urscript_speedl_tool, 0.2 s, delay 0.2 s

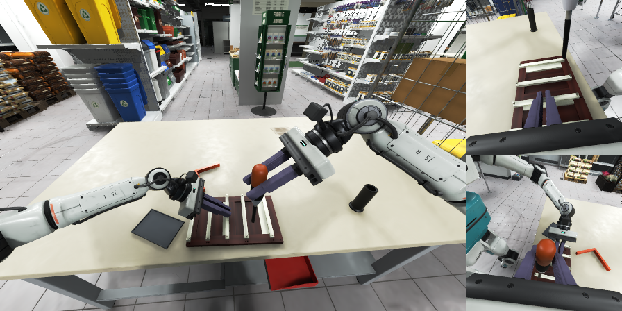R 43 292 252, -75 65 -10, -13 0 99, 36. L -23 499 316, 75 66 3, 4 0 -100, 8. Base. Head -4 38. Camera 537, 0 61 79, 100 0 0

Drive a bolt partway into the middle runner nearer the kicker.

speedl(in_tool([0.042, -0.009, 0.135, 0.16, -0.02, -0.12]), a=5) # right
rq_move(204) # right
speedl(in_tool([0.000, 0.000, 0.000, 0.00, 0.00, 0.00]), a=5) # left
rq_move(237) # left
set_base([0.000, 0.000, 0.00])
set_head([0.00, 0.00])
